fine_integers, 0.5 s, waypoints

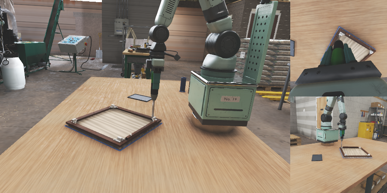R 289 1 185, 0 -1 -100, -9 100 -1, 35. Camera 373 879 396, -4 -96 -29, -100 3 5
28949,122,18453,-1386,31382,-141,3489

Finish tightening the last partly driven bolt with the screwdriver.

28898,166,18007,-1394,31378,-54,2511
